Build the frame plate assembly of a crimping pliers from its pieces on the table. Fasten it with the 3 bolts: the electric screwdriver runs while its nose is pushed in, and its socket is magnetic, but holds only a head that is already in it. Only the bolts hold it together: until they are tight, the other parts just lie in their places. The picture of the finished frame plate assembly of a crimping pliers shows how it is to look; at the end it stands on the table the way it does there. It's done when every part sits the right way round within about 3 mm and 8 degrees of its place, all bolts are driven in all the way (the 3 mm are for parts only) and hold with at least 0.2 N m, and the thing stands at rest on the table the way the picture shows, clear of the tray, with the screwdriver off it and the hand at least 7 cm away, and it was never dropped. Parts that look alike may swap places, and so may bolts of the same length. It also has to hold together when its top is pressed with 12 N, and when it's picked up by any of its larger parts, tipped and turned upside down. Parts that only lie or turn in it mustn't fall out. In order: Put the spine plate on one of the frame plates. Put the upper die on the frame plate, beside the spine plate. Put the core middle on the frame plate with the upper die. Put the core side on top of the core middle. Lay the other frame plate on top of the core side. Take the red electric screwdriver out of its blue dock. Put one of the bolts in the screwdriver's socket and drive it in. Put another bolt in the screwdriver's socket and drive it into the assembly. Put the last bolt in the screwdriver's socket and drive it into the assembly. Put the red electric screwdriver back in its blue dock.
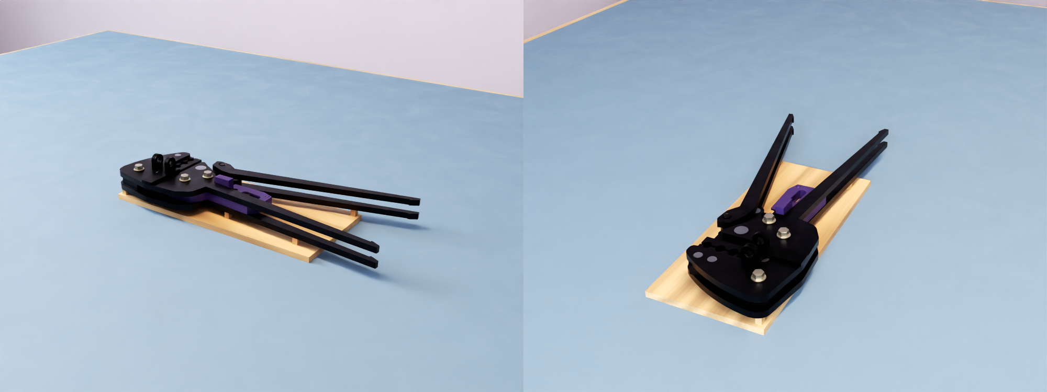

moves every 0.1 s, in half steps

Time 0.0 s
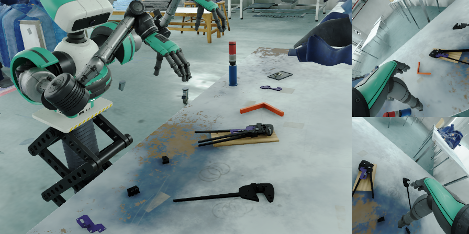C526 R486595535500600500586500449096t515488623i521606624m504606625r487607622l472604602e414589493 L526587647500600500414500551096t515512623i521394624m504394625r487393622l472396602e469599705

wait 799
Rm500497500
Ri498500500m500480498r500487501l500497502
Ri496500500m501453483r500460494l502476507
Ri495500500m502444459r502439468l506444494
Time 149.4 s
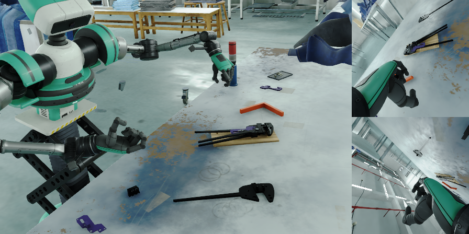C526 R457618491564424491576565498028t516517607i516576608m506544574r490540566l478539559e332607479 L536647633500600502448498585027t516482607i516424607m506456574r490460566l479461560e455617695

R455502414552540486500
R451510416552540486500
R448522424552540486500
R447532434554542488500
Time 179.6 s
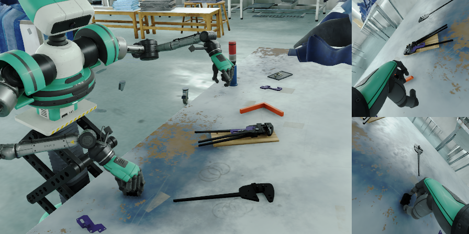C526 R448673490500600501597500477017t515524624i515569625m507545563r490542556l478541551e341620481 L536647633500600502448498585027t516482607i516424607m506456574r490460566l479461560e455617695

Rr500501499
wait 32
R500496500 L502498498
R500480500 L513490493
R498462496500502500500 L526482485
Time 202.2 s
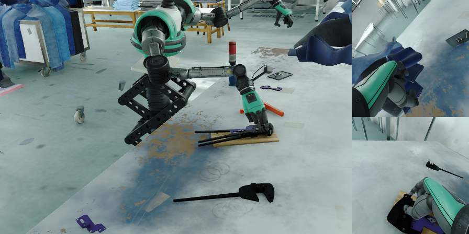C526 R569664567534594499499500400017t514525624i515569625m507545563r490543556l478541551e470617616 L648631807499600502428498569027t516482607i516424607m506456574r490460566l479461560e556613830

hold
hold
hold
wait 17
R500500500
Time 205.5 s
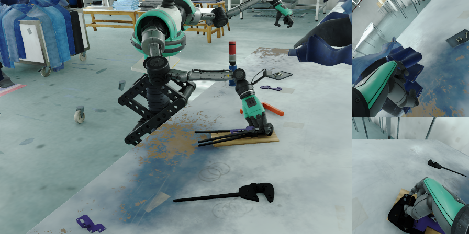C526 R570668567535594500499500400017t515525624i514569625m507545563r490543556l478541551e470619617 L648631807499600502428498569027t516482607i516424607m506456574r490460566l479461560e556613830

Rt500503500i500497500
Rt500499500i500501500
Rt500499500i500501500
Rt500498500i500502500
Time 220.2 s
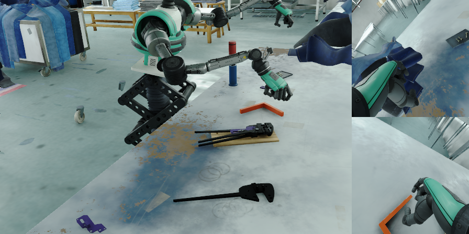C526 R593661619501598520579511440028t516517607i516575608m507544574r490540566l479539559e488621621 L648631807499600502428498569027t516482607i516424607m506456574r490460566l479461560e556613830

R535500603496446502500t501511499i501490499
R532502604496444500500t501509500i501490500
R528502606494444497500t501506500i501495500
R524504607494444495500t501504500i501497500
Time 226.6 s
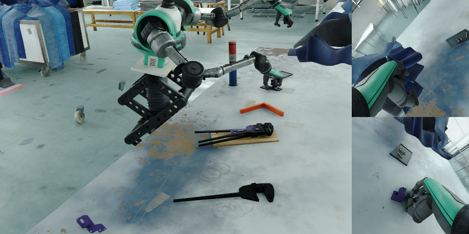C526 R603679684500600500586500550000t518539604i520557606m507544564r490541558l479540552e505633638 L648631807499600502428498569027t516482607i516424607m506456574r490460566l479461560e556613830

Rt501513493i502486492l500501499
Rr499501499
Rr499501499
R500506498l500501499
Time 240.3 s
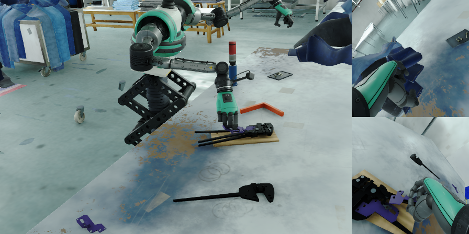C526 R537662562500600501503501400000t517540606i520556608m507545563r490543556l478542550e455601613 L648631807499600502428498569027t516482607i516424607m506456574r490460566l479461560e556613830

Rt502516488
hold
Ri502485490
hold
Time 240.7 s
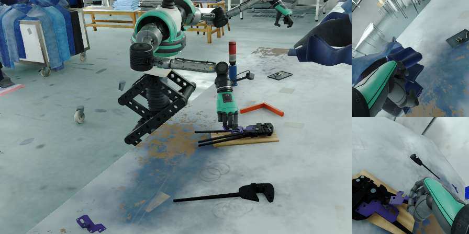C526 R537662562500600501503501400000t516540606i519556608m507545563r490543556l478542550e455601613 L648631807499600502428498569027t516482607i516424607m506456574r490460566l479461560e556613830

hold
Rt504516488
hold
hold
hold
hold
hold
hold
hold
hold
Rt505516489
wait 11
R496504500500496500500i504485489
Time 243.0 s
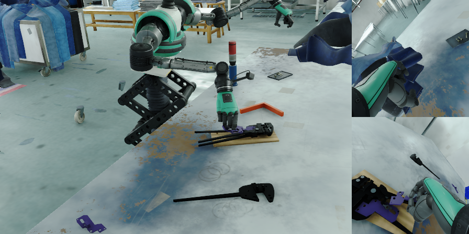C526 R537662562500600501503501400000t515540606i518556609m507545563r490543556l478542550e455601613 L648631807499600502428498569027t516482607i516424607m506456574r490460566l479461560e556613830

R492510499500492500500
R494516499
R496516500
R498516500t505515489
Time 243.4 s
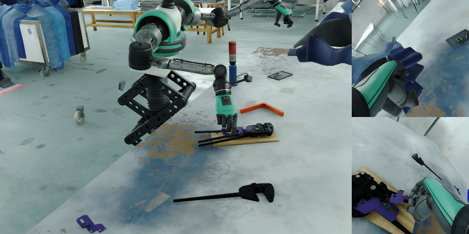C526 R536665562500600501507501400000t516540606i518556609m507545563r490543556l478542550e454600613 L648631807499600502428498569027t516482607i516424607m506456574r490460566l479461560e556613830

R498512500
R500510500
R500508500t504515490
R500506500
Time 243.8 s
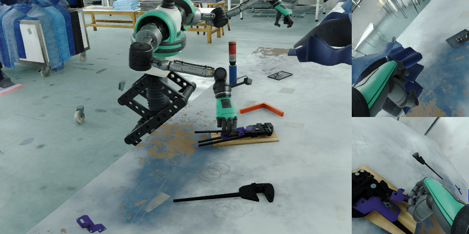C526 R536668561500600501507501400000t517540605i518556608m507545563r490543556l478542550e454601613 L648631807499600502428498569027t516482607i516424607m506456574r490460566l479461560e556613830

hold
hold
hold
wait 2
Rt504515491
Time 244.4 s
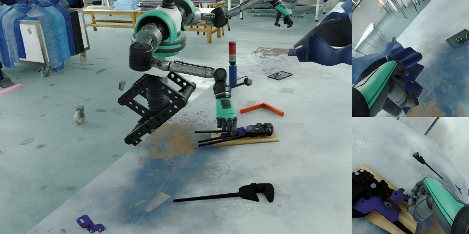C526 R536668561500600501507501400000t517540605i518556608m507545563r490543556l478542550e454601613 L648631807499600502428498569027t516482607i516424607m506456574r490460566l479461560e556613830

hold
hold
hold
hold
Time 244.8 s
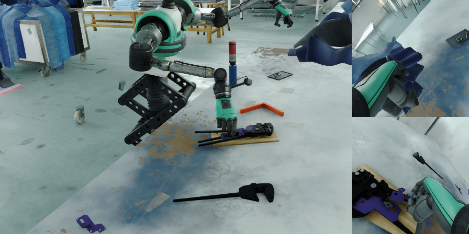C526 R536668561500600501507501400000t517540606i519556608m507545563r490543556l478542550e454601613 L648631807499600502428498569027t516482607i516424607m506456574r490460566l479461560e556613830

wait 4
Rt502510494i502490494
Rt501503499i501497499
Rt500499500i500501500
Rt500498500i500502500
Rt500497500i500503500
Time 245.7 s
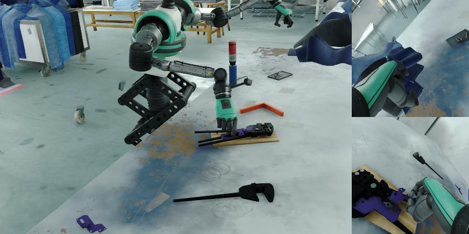C526 R536668561500600501507501400000t517538606i519557608m507545563r490543556l478542550e454601613 L648631807499600502428498569027t516482607i516424607m506456574r490460566l479461560e556613830

Rt500495500i499505500m500499502r500499502l500499501
Rt500494501i499505500m500499506r500499504l500499503
Rm500498507l501498506
Rt500497500m500499507r500499506l500499504
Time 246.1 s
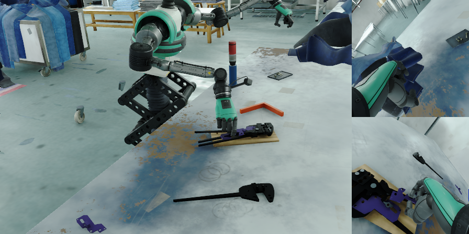C526 R536668561500600501507501400005t517532607i518562608m507543569r490542560l478540555e454601613 L648631807499600502428498569027t516482607i516424607m506456574r490460566l479461560e556613830

Rm499500505
R498496500m499501504r500500503l500500502
R500486502m500501502r500500502
R500472502r500500502
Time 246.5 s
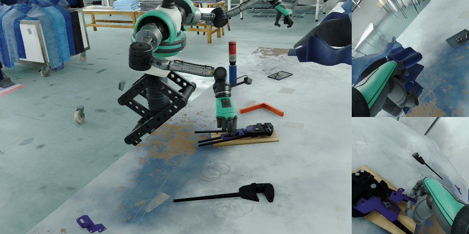C526 R536666562500600501507501400006t517532606i518563608m506543574r490541564l478540557e454601613 L648631807499600502428498569027t516482607i516424607m506456574r490460566l479461560e556613830

R500460500l500500502
R500456500r500500502
R500462502r500499501
R502470500l501499501
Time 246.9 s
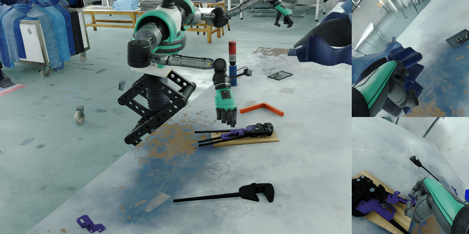C526 R536658562500600501507501400006t517532606i518563608m507543574r490540566l478540559e453598613 L648631807499600502428498569027t516482607i516424607m506456574r490460566l479461560e556613830

R500484500
R500496500
hold
hold
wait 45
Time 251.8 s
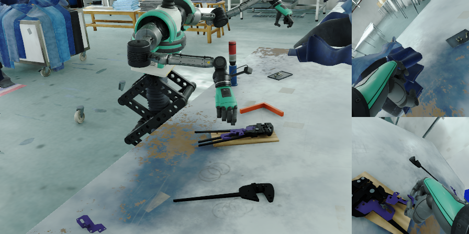C526 R536657562500600501507501400006t517532606i518563608m507543574r490540566l479539559e453598613 L648631807499600502428498569027t516482607i516424607m506456574r490460566l479461560e556613830

B499498501
B497493502
B495488504
B493483506
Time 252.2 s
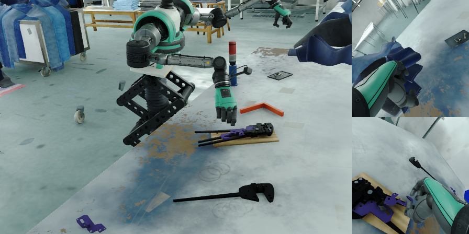C526 R535657560500600501507501400006t517532606i518563608m507543574r490540566l479539559e452598611 L646632805499600502427498569027t516482607i516424607m506456574r490460566l479461560e554613829

B491478508
B489472509
B487468511
B485464512
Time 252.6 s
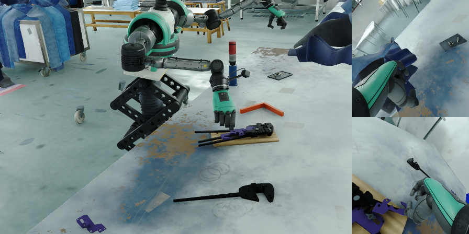C526 R532657551500600501510501401006t517532606i518563608m507543574r490540566l479539559e448598601 L635632800499600502425498566027t516482607i516424607m506456574r490460566l479461560e544613822

B484460513
B483456515
B482453516
B480451517
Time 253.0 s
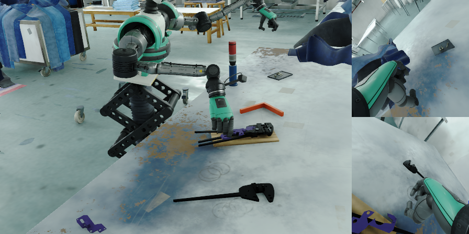C526 R528657538499600501515501401006t517532606i518563608m507543574r490540566l479539559e442598585 L620632791499600502422498563027t516482607i516424607m506456574r490460566l479461560e528613809

B479449517
B479447518
B479446518
B479446518
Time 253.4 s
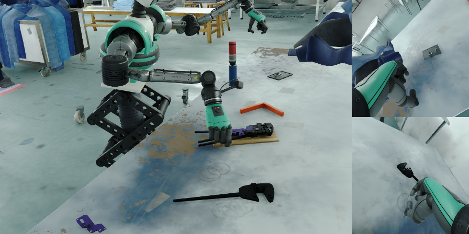C526 R524657522499600501520501402006t517532606i518563608m507543574r490540566l479539559e436598565 L603631780499600502419498559027t516482607i516424607m506456574r490460566l479461560e510613794

B479446518
B479446519
B479447518
B479449517
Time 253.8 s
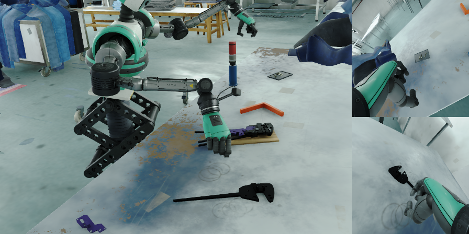C526 R521657506499600501525501403006t517532606i518563608m507543574r490540566l479539559e431598544 L586631768499600502416498554027t516482607i516424607m506456574r490460566l479461560e493613776

B480451516
B482454516
B483457515
B484461513
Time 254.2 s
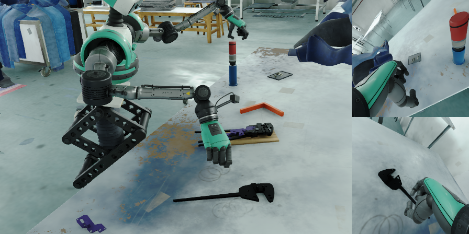C526 R520657493499600501530501404006t517532606i518563608m507543574r490540566l479539559e427598526 L572631757499600502414498550027t516482607i516424607m506456574r490460566l479461560e478613761

B486465512
B488469510
B489474509
B491479507
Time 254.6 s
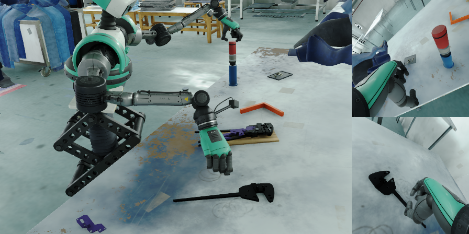C526 R519657484499600501532502405006t517532606i518563608m507543574r490540566l479539559e425598513 L563631750499600502412498548027t516482607i516424607m506456574r490460566l479461560e469613750

B493484506
B495489504
B498494502
hold
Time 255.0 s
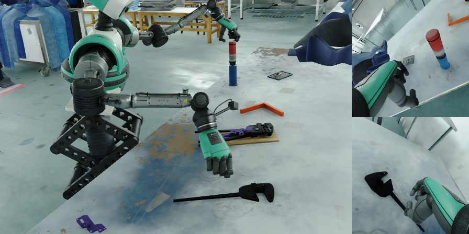C526 R518657481499600501533501406006t517532606i518563608m507543574r490540566l479539559e425598509 L560631747499600502412498547027t516482607i516424607m506456574r490460566l479461560e465613745

hold
hold
hold
hold
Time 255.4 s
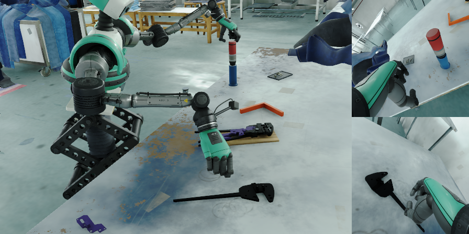C526 R518657481499600501533501406006t517532606i518563608m507543574r490540566l479539559e425598509 L560631747499600502412498547027t516482607i516424607m506456574r490460566l479461560e465613745

hold
hold
hold
hold
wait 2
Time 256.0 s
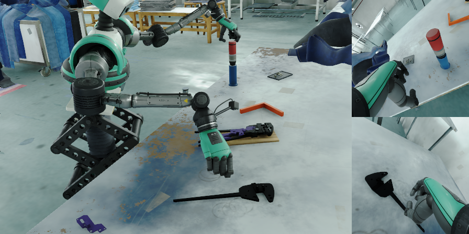C526 R518657481499600501533501406006t517532606i518563608m507543574r490540566l479539559e425598509 L560631747499600502412498547027t516482607i516424607m506456574r490460566l479461560e465613745

Rt500499502i500501502m500500501
Rt501492509i499510510m499501510
Rt501478517i501525517m498514535
Rt500465515i504536513m499537547
Rt498466507i504529505m501558538
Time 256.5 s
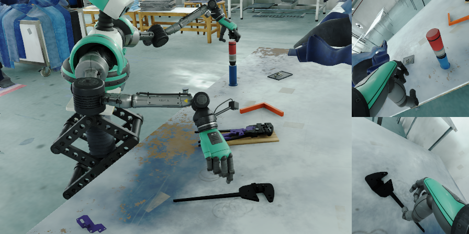C526 R518657481499600501533501406046t518511623i518588625m505556609r490540566l479539559e425598509 L560631747499600502412498547027t516482607i516424607m506456574r490460566l479461560e465613745

Rt498477501i505514500m501544517
Rt498490499i503506499m501526502
Rt499496499i503504499m500511499
Rt499499500
